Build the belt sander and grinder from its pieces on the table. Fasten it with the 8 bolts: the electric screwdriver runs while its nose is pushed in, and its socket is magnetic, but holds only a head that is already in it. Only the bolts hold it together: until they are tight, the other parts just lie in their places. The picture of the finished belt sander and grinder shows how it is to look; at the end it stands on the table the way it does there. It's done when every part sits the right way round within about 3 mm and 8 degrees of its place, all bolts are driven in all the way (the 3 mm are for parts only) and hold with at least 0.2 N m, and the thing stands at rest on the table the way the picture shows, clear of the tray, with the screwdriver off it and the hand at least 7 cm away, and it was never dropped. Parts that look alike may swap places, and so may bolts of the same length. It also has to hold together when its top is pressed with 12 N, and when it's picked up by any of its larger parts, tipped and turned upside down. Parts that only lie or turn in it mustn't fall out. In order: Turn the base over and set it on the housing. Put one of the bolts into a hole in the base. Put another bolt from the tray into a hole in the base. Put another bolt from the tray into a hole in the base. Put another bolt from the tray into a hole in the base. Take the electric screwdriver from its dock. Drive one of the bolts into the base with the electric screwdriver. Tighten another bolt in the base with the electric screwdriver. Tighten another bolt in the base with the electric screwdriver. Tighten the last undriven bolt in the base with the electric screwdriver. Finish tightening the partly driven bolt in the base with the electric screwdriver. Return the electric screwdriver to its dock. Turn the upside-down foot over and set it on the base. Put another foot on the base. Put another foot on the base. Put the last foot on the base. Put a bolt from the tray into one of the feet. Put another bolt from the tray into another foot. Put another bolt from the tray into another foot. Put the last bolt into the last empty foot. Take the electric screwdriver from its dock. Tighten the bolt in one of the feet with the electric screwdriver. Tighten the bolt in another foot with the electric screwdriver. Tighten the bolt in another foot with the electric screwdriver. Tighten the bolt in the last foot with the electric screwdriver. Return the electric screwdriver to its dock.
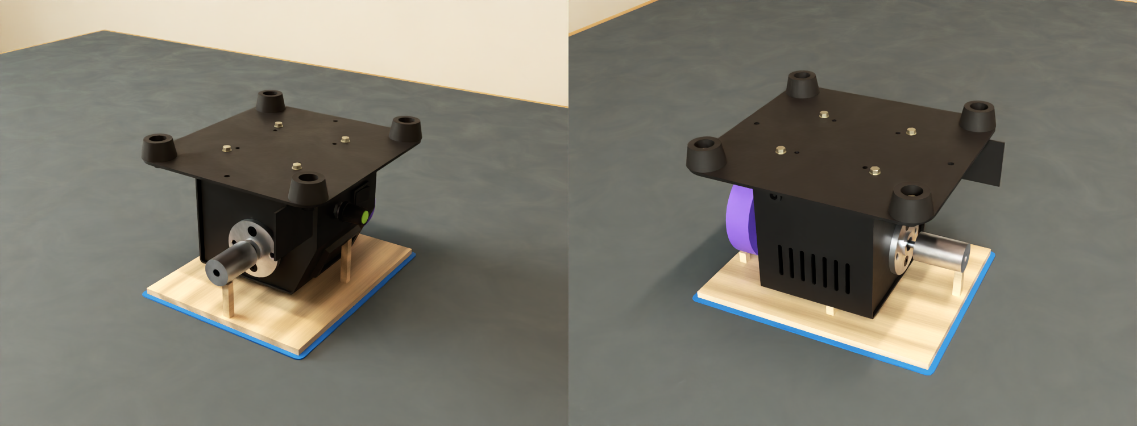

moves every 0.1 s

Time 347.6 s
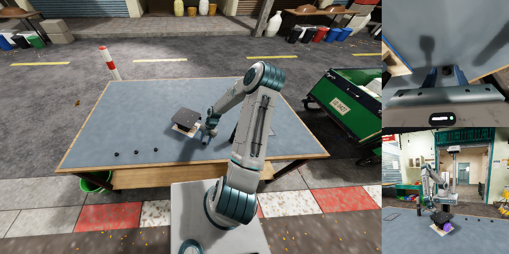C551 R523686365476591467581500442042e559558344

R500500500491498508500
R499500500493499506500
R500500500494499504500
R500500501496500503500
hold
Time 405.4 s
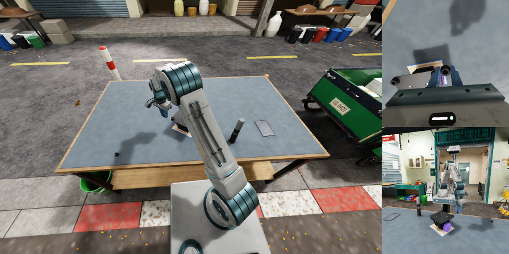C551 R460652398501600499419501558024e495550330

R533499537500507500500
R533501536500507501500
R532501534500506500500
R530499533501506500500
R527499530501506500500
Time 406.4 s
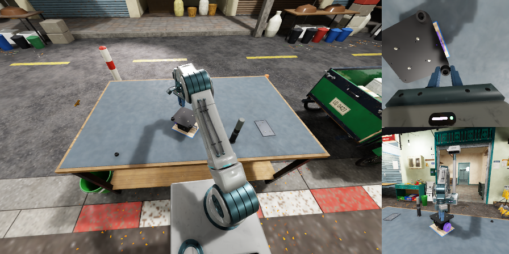C551 R485656425501600499430502571024e505564347

R500508500
R500503500
hold
hold
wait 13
R500503499
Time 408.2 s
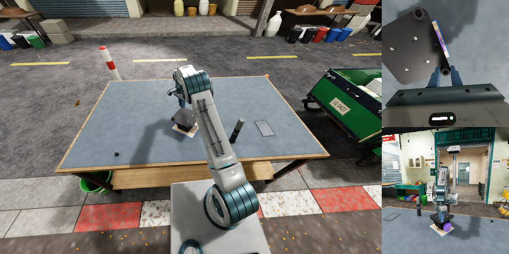C551 R485658425501600499430502571024e505564347

R501506499
R501507499
R501506500
hold
hold
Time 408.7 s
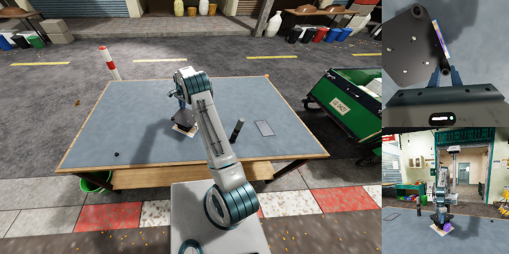C551 R486660425501600499430502571024e505565348

hold
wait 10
R500501500
hold
R500501500
R500501499
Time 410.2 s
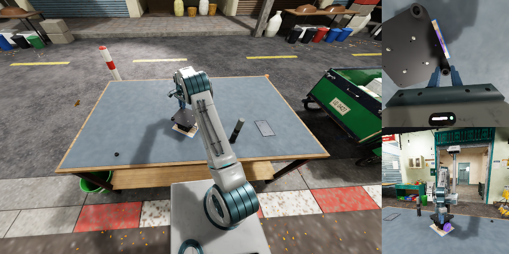C551 R486661425501600499430502571024e505566348

hold
R501501500
R501501500
hold
R500501500
R500502500
R500500500
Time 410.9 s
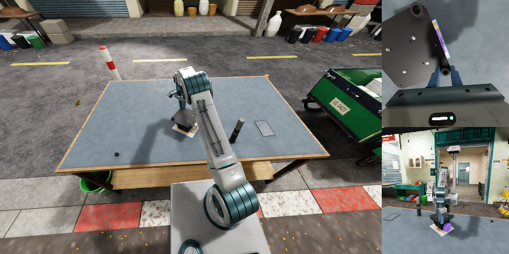C551 R486661425501600499430502571024e505566348

hold
hold
hold
hold
hold
hold
hold
hold
hold
hold
hold
hold
hold
hold
hold
R500500500500500500518
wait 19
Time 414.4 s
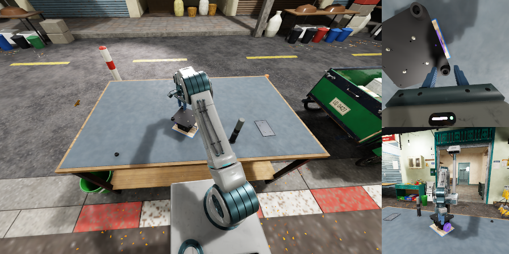C551 R486661425501600499430502571042e505566348

hold
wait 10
R501494499
R501486499
R496479496501499500500
R488477491501497500500
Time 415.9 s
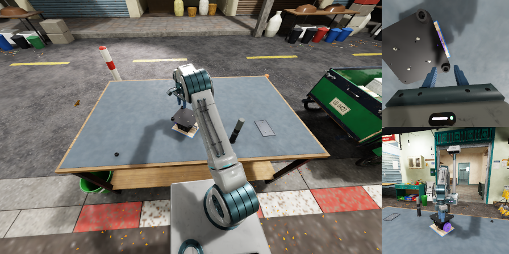C551 R485655424501600500429501571042e505563346

R477483482500494500500
R466492474499490500504
R459498469499488500500
R459499467500487500500
R460499467501487500500
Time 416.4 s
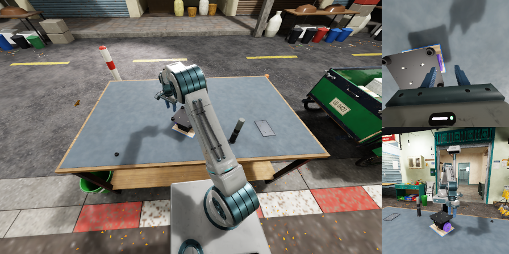C551 R466652409501600500417501556046e499556337

R459500467500487500500
R459503469500487500500
R461507471500487500500
R462511472500488500500
R462514472499488500500
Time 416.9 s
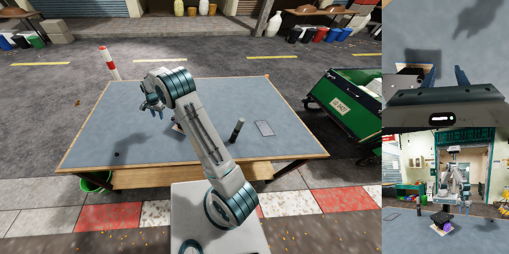C551 R445655394501600500406501535046e490554330

R461515471499488500500
R460514471500488500500
R460512470501488500500
R461512468500487500504
R462511469500487500500
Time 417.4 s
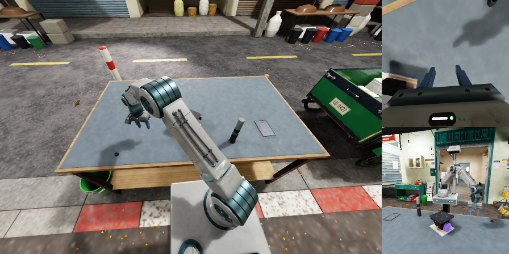C551 R424662378502600500401502513050e479558325

R462512471500488500500
R460513471500488501500
R460514470500488501500
R461514470500488500500
R462514471500488500500
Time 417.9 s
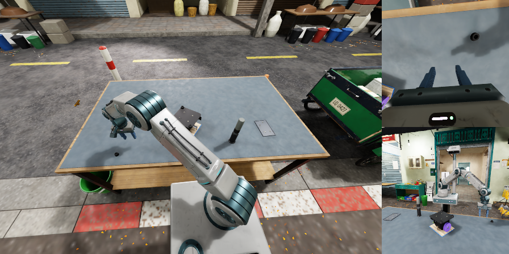C551 R403669362502600501400502490050e468566320

R462514472500488500500
R463512473500489500500
R466511474500490500500
R470510477500491501500
R476510481500492501500
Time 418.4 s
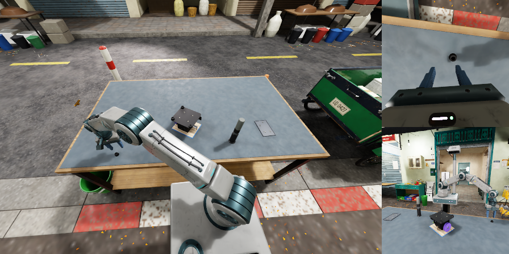C551 R386675349501600501404501472050e458578315

R480511485500494501500
R487512490500496500500
R494513495
R499509498
R501504500
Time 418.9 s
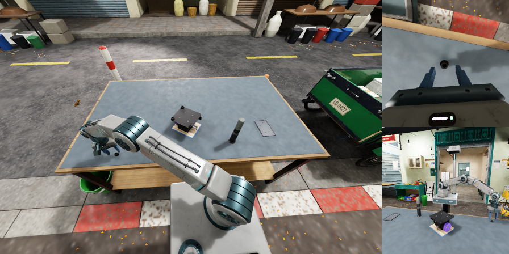C551 R381681345501600501406501467050e454585313

hold
hold
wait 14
R500501500
R501506500
R501511500500500500492
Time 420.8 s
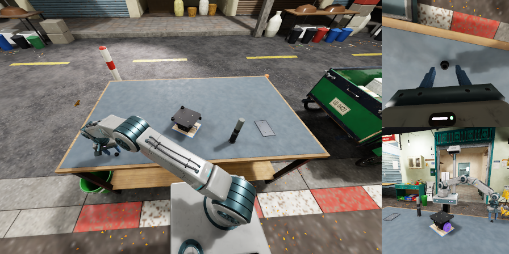C551 R381683345501600501406501467050e454586313

R502512500
R501511500500500500492
R501508500
R501506500
R501503500
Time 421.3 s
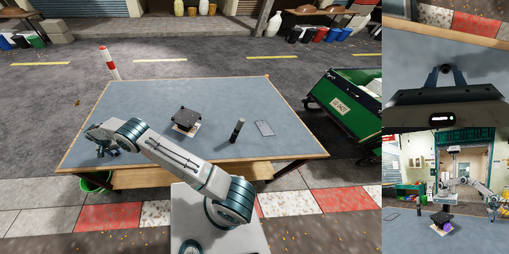C551 R382687345501600501406502467037e453588313

hold
R500500500
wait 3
R500500500
R500501499
R500502499
R500502500
R500502501
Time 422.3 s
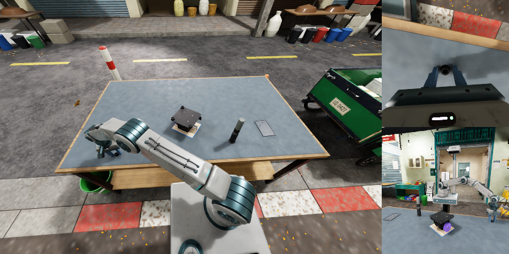C551 R382688345501600501406502467037e453589313

hold
R501501501
hold
R500500500
R500500500
hold
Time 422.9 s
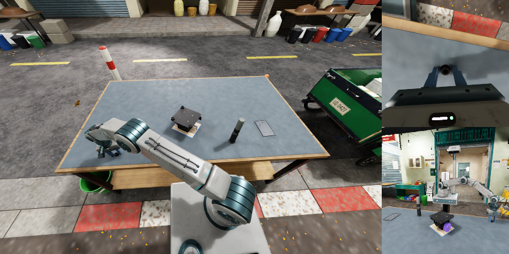C551 R382689345501600501406501467037e453589313

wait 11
R501500500500500500464
hold
hold
hold
hold
hold
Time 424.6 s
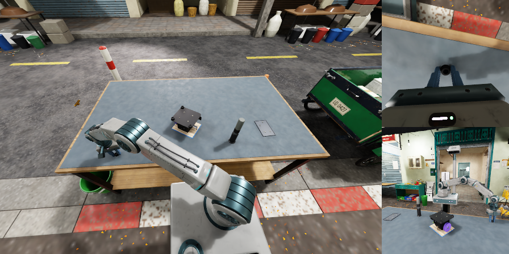C551 R382689345501600501406501467024e453589313

hold
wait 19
R500494500
R500486500
R507481504
R520482510500501500500
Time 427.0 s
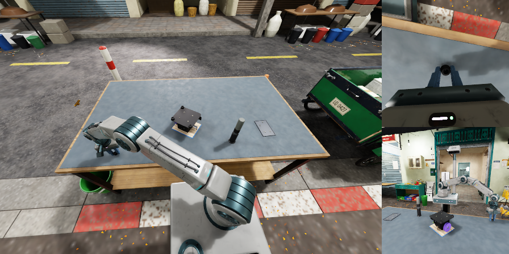C551 R383684346501600501406501467024e454585313

R532483516500503500500
R539484518500503500500
R543484519500503500500
R544483519500503500500
R544483519500503500500
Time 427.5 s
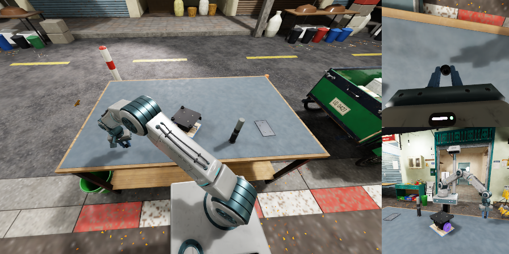C551 R403676355501600501404501472024e466567318

R542484520500503499500
R543485520499504499500
R544486520499504500500
R545487520500503500500
R543487520500503499500
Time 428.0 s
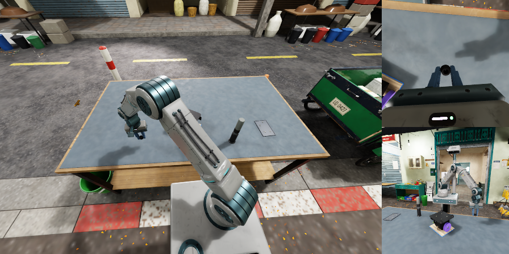C551 R426668366501600501402501478024e480555322

R542486520500503499500
R542485520500503500500
R542485521500503500500
R542486521500503500500
R543486522500503500500
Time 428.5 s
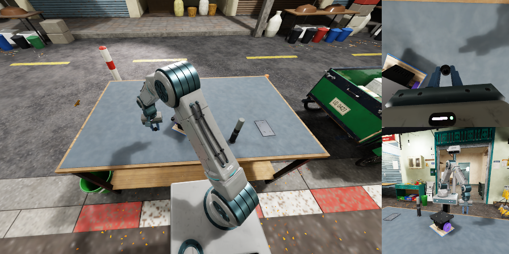C551 R448660376501600501401501484024e493546325

R545484523500504500500
R546483523500504499500
R545483521500503499500
R545487519500503500500
R546491520500503500500
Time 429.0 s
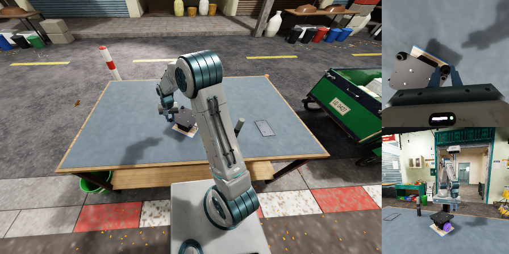C551 R472652388501600501401501490024e507541326

R545495522500504500500
R543498523500504500500
R544499523500503500500
R546499524500503499500
R544498523500503499500
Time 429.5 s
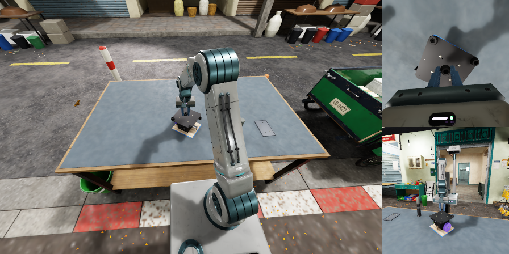C551 R495651400501600501400501496024e517541331

R541499521500503500500
R537500518500503500500
R533502514500503500500
R524507510
R516513506
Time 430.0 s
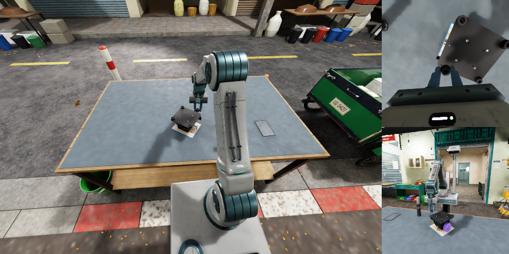C551 R514652408501600500400501501024e525544336

R509515503500501500500
R504515500
R501511499
hold
R500501500
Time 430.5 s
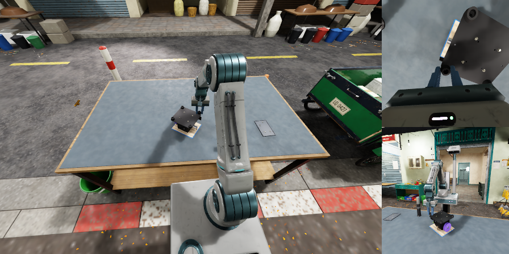C551 R516658409501600500400501501024e525547338

hold
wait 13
R500501500
R501503500
R501505500
R501505500
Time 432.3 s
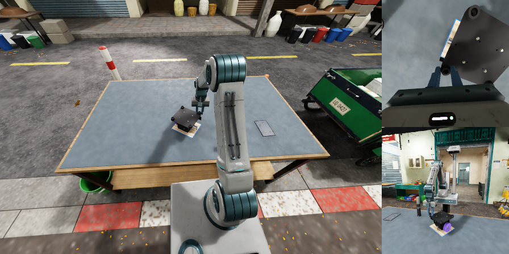C551 R516659409501600500400501501024e525547339

R500504500
R500503500
R500501500
hold
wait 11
R499501500
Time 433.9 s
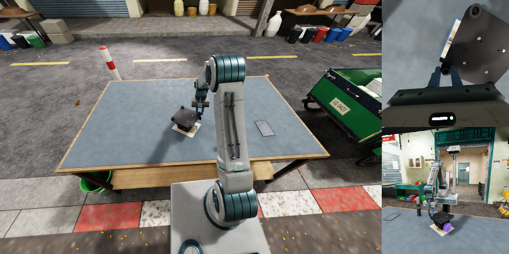C551 R516660409501600500400501501024e525548339

hold
R500501500
R501501500
R501502500
R500502500
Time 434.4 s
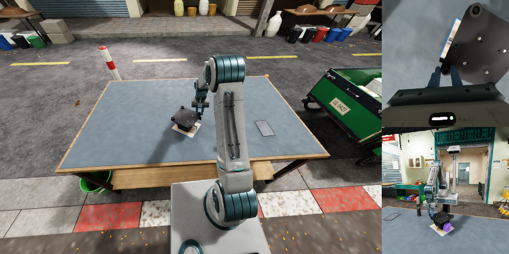C551 R516661409501600500400501501024e525548340

R499502500
R500500500
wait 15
R499500500500500500518
hold
hold
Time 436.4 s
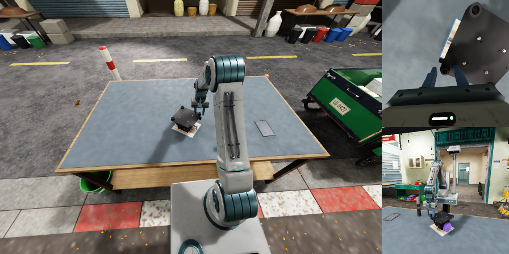C551 R516661409501600500400501501042e525548340

hold
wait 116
R500497500
R500489500
R503482500
R510478500
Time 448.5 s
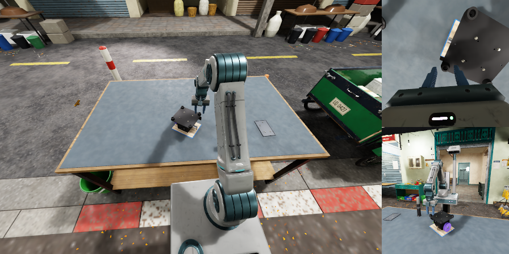C551 R517656409501600500400501501042e526546338

R521480501500500500503
R536487502
R548496503501501500495
R553504502
R553508500500501500500
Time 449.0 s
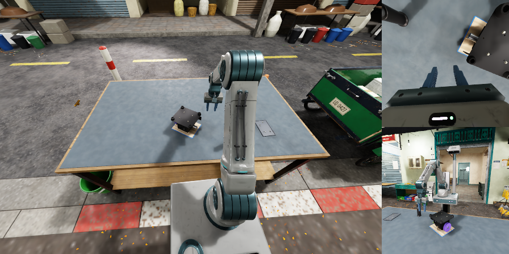C551 R538653410501600501400501502040e535544336

R553509500500501500500
R552510501
R551512500501501499500
R550514501501501499497
R550514501501501500507
